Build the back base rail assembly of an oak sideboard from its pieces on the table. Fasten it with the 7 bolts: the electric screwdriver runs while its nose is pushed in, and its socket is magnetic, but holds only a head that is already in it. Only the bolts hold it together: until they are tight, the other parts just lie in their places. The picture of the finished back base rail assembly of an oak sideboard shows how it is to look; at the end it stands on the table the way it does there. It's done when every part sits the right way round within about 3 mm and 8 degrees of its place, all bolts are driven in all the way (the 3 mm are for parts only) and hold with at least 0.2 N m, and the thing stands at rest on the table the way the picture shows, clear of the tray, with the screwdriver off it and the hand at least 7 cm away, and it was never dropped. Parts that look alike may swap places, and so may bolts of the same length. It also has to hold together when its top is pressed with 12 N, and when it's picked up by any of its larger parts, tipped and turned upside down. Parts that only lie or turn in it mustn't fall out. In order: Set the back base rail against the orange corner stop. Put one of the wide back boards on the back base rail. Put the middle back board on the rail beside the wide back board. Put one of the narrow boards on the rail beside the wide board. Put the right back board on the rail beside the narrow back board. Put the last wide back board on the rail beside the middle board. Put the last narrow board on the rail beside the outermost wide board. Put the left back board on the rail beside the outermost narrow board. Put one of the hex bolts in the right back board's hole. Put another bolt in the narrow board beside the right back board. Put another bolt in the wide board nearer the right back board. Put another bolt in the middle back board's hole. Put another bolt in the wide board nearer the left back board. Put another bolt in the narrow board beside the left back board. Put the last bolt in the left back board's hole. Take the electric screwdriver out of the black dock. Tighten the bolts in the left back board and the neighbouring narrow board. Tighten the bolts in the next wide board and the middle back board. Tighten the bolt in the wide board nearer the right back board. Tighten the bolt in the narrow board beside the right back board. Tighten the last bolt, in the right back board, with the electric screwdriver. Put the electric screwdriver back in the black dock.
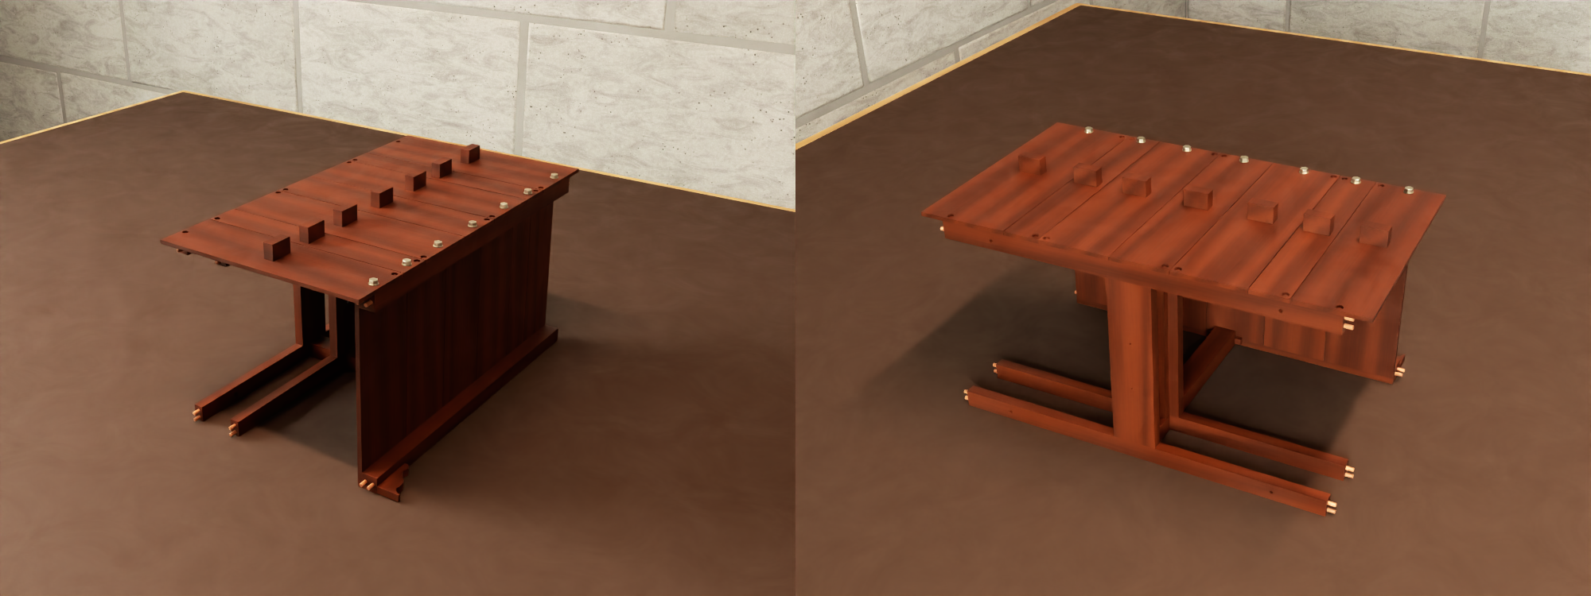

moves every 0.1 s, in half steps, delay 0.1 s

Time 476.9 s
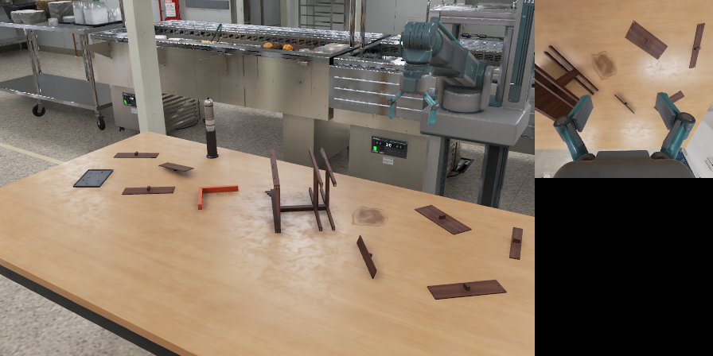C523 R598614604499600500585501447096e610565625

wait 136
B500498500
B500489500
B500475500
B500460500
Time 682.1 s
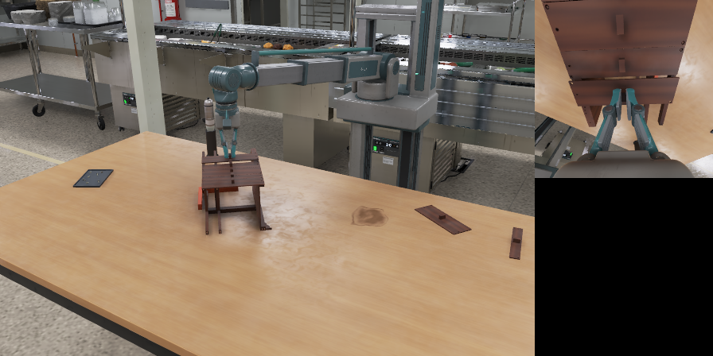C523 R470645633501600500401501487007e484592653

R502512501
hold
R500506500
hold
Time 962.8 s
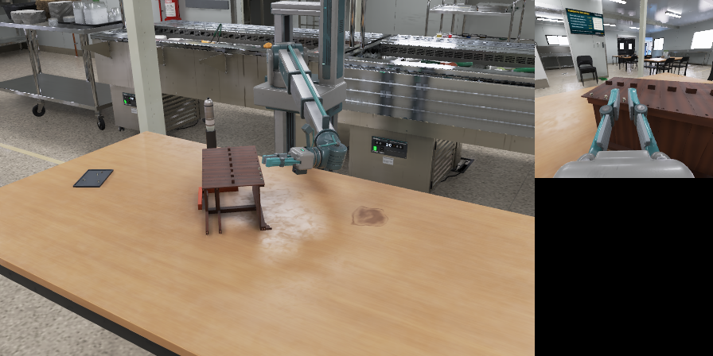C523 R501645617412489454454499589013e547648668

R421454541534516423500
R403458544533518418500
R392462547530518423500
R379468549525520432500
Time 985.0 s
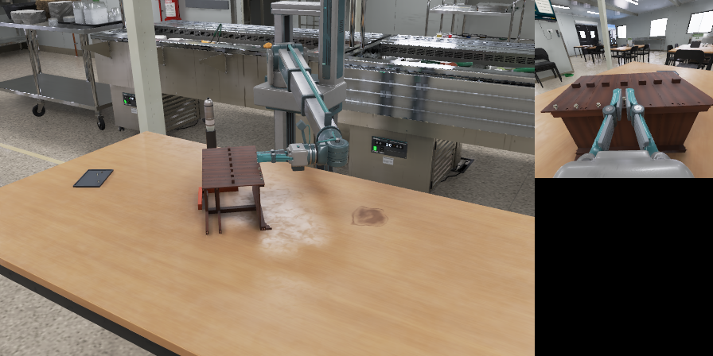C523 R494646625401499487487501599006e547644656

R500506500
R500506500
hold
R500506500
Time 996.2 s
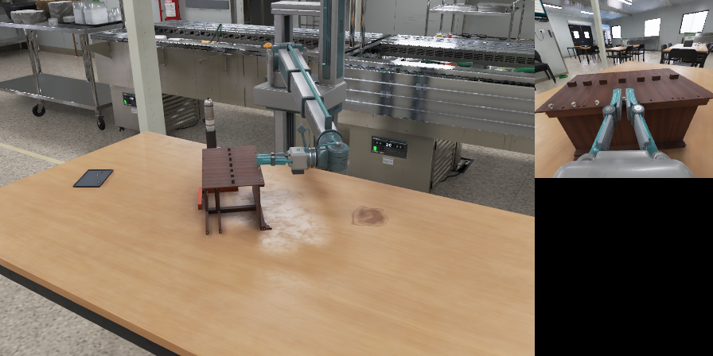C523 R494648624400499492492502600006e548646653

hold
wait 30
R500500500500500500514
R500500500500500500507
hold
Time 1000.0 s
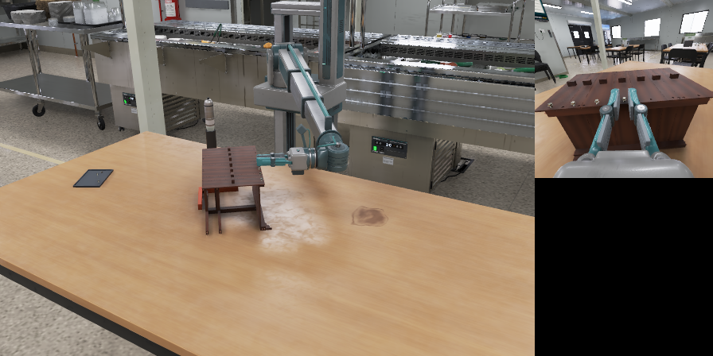C523 R494648624400499492492502600013e547646653

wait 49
R504500501
R516494501
R532482504
R546462506499500498500
R536444513500500494500
R492430525501500484500
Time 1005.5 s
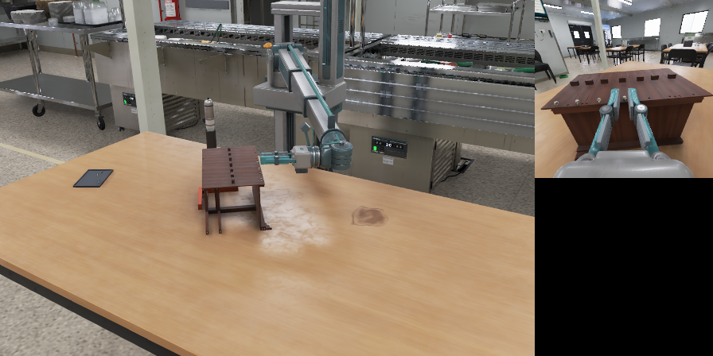C523 R498647625400499492492502600013e551644654

R443426537502502473500
R399434549502502467500
R377444555503502463500
R368458556503502461500
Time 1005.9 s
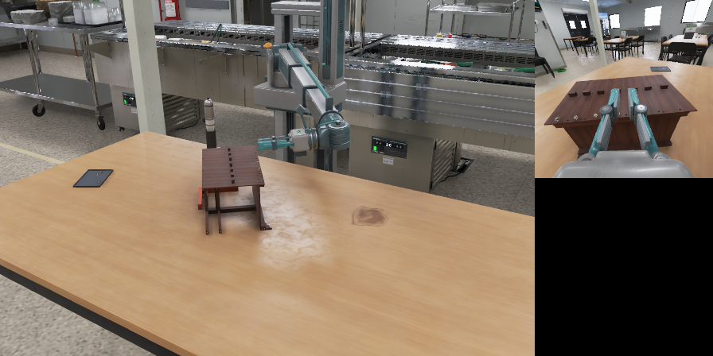C523 R493636629401510493493502600013e546629658

R364472557503502461500
R364484557501502461500
R363496559501502461500
R363506559501502461500
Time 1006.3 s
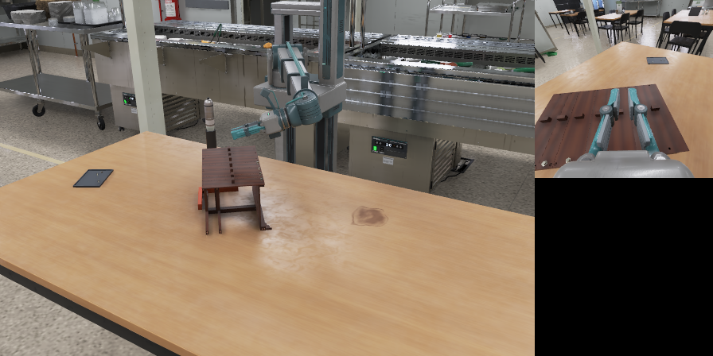C523 R473631638405530495495501600013e526614666

R363518559502504459500
R366528557502504459500
R366538557501504461500
R366544557501502461500
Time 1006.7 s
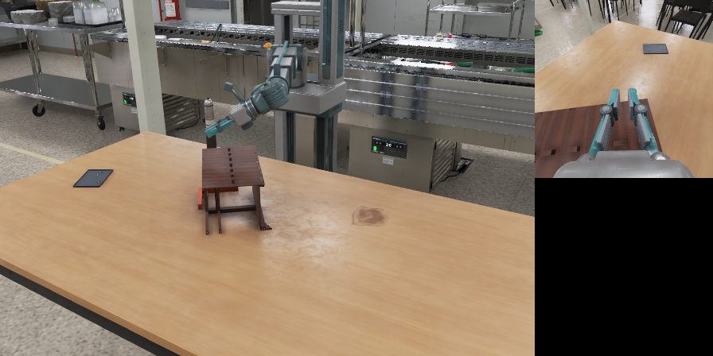C523 R452633647413550497497501600013e503606673

R363546559501502461500
R364546561500502460500
R364548561500502460500
R363548559500502460500
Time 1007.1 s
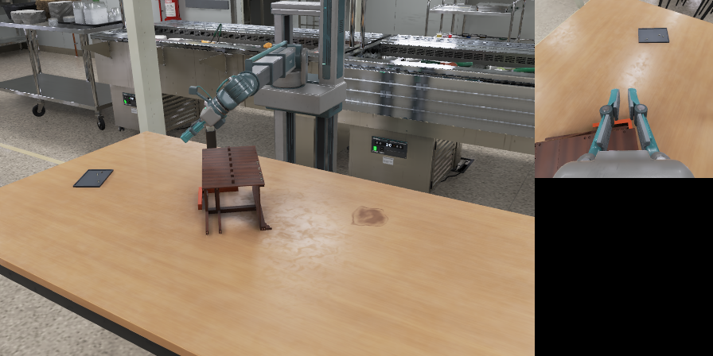C523 R431640655425567498498501600013e479604681

R362548554501502461500
R362548554501502461500
R366548555500502460500
R368548556500502460500
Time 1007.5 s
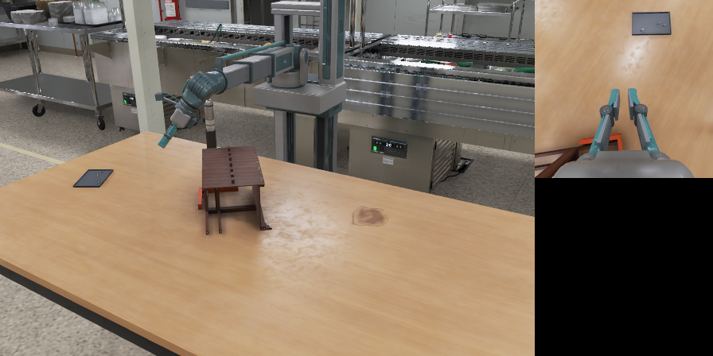C523 R410647664441581499500501600013e452603688

R370548557499502462500
R369548559499502462500
R369548560499502462500
R365546559500502460500
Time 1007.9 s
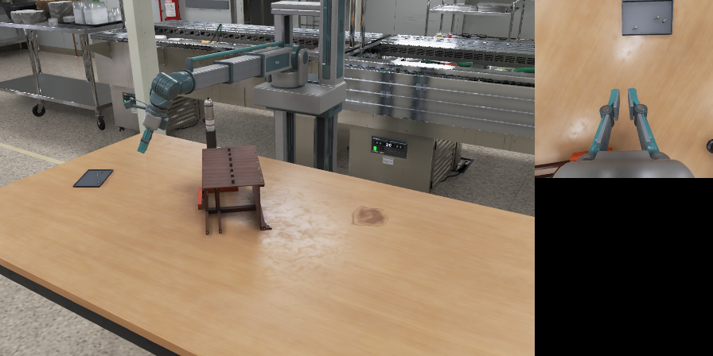C523 R393654671456590500501501600013e425605695

R364546557500502460500
R366546555500502460500
R371548555499502462500
R373552553499502462500
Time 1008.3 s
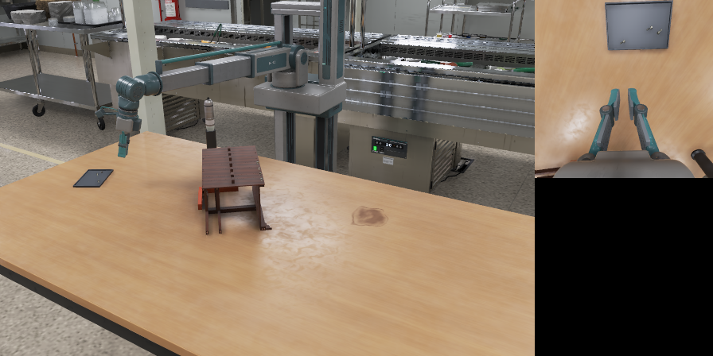C523 R372661680476597500502500600013e397608702

R382554550498502466500
R411558538497502474500
R444556525
R474542511
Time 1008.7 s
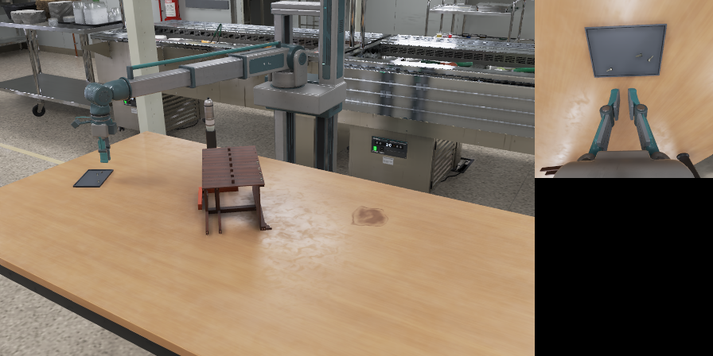C523 R352670689497600500504501600013e370614708

hold
R496508501501500498500
R498502501
hold
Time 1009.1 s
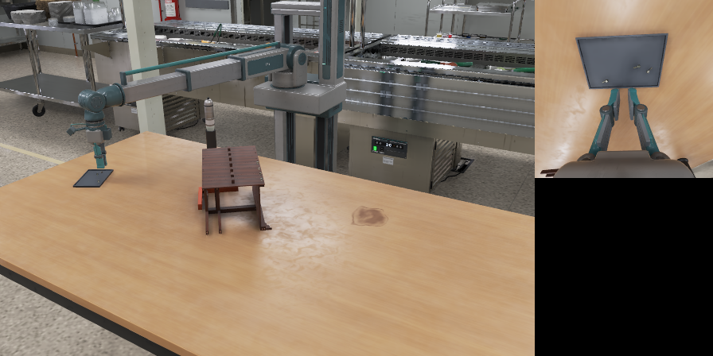C523 R348675690500600499504501600013e366618709

hold
hold
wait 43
R501502498500502500493
R502504492499512496500
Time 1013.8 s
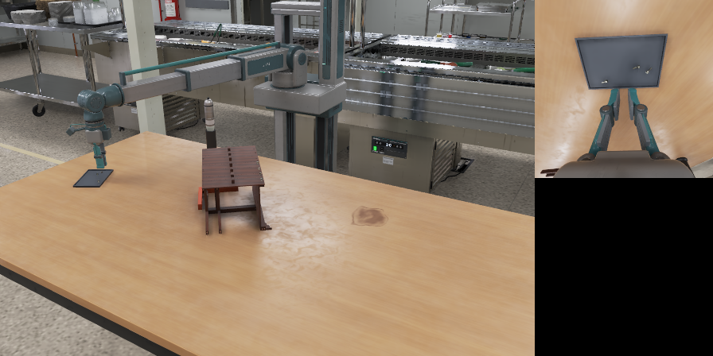C523 R348675690500600499504501600013e365618709

R503508484499522489500
R506510475499534483500
R507512469498542479500
R510514467496546478500
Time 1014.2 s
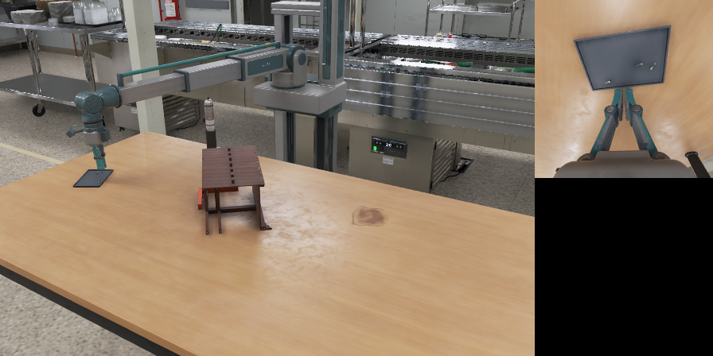C523 R349676688506600499516501599003e363619707

R508514467494548477500
R508514467492548477500
R507514469490546478500
R506518473491538483500
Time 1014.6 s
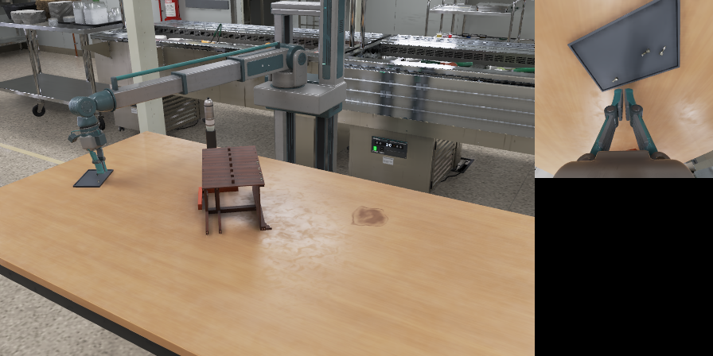C523 R350678683516598493540500592003e359622705

R504522480493528488500
R502526488
R500528494
R496524499
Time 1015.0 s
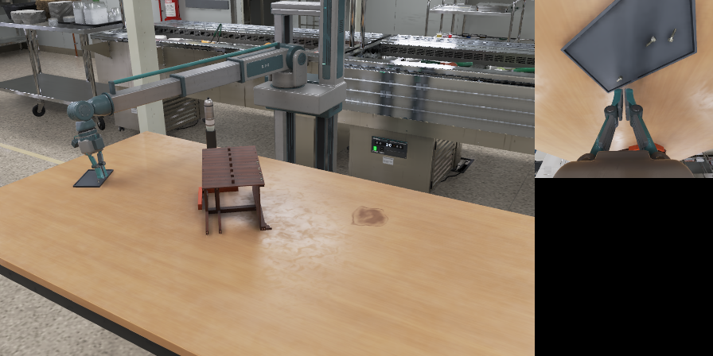C523 R351682680521597487553500585003e356625705

R493516504
R489510507
R486504510
R484504510
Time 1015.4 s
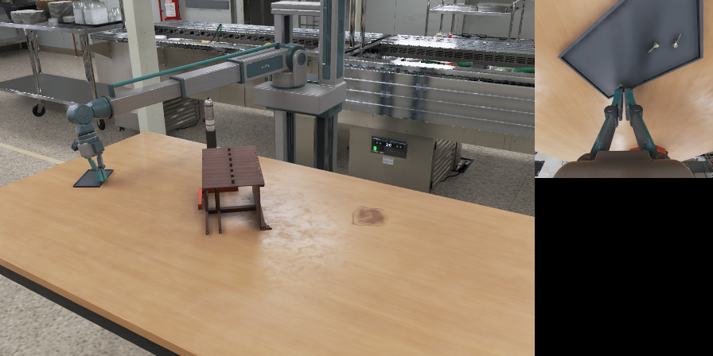C523 R350684680521597486553500585003e355628706

R484502512
R486502510
R489502509
hold
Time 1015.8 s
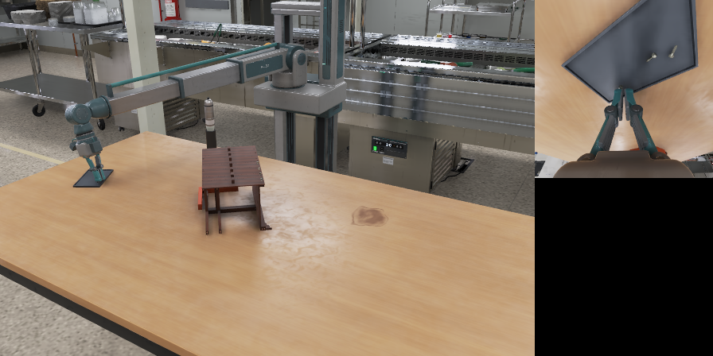C523 R347685682521597486553500585003e353629707

hold
hold
hold
hold
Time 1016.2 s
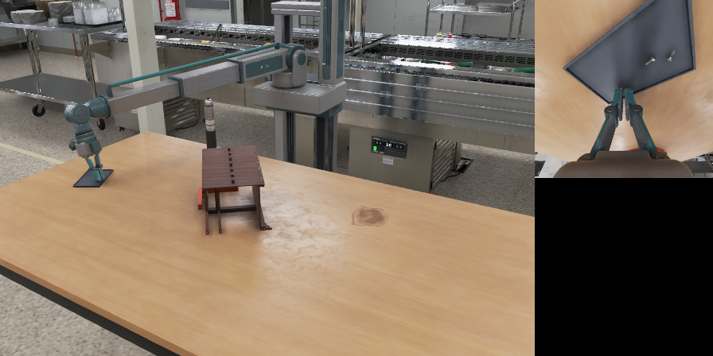C523 R347685683521597486553500585003e352629708

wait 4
R501492498
R503478497500500500510
R504468499501492502500
R506462506504480507500
R506470514507468512500
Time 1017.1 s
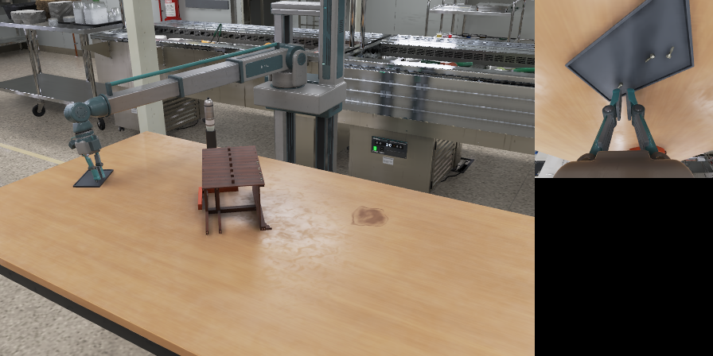C523 R347682682521597487553500585013e353626707

R504476520507462517500
R503482524507458519500
R503484524506456521500
R503486524506456521500
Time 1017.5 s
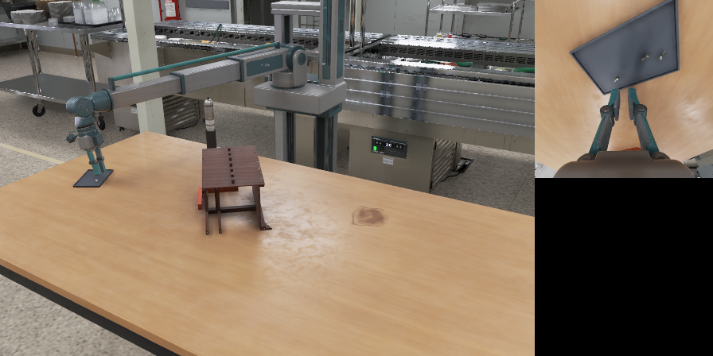C523 R348678685516598493537501593013e356622706

R503486524506456521500
R504488522504460520500
R503492518503464518500
R500494513500476513500
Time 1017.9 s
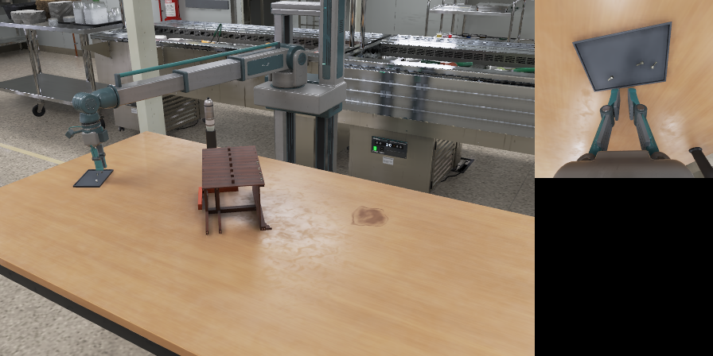C523 R348676688507600498517500598013e362619707

R500498508500486506500
hold
hold
hold
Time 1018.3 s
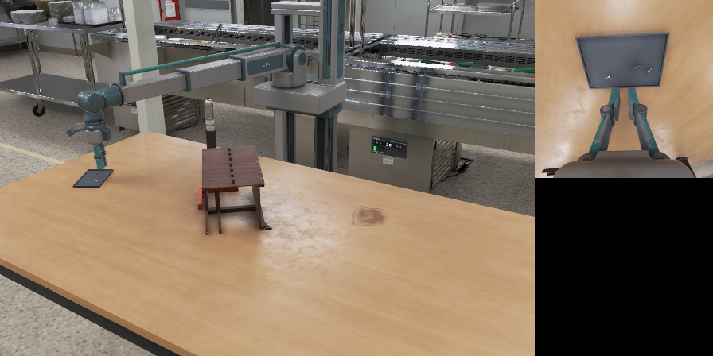C523 R349675690501600499504501600013e365618708

R500500500
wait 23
R497502495501516502500
R497504489501534504500
R495506482503556505500
R494506477502572507500
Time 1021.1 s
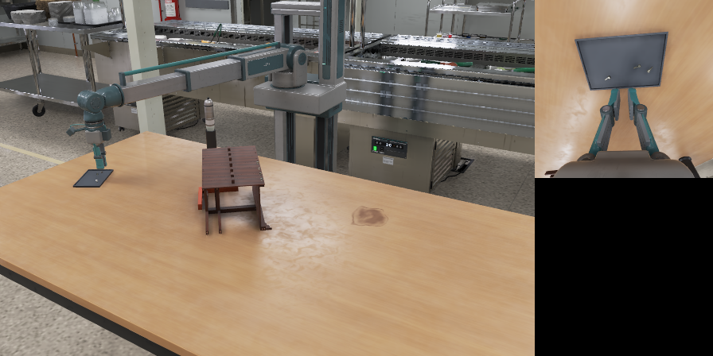C523 R348675690501600500507500600013e365619708

R491506474504582507500
R490506472504586507500
R490506470506588506500
R490506470506588506500
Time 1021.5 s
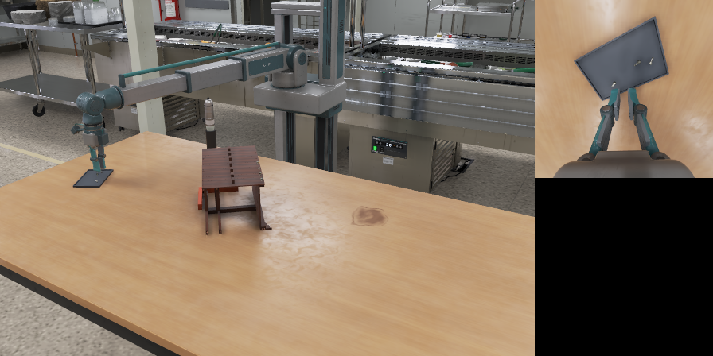C523 R347676686497600502547500588013e366619703

R491506474507580504500
R492506479505568504500
R496504486503546503500
hold
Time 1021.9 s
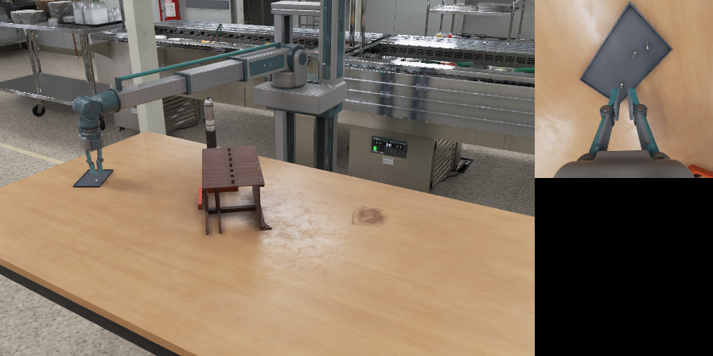C523 R346677682496600507580499560013e364620697

hold
hold
hold
hold
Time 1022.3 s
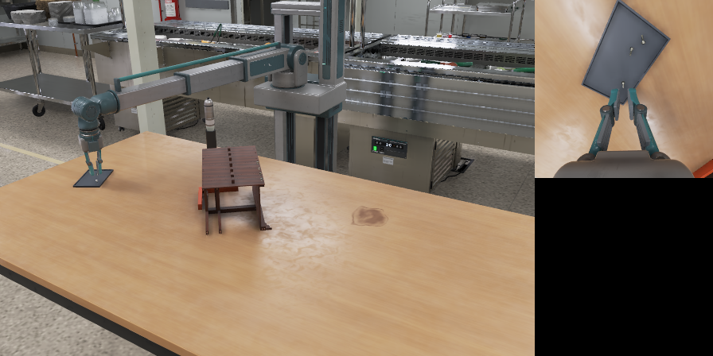C523 R345678681496600508586500551013e364621695

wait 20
R496508505
R493518510
R488528517
R488536519500498500500
R488536517
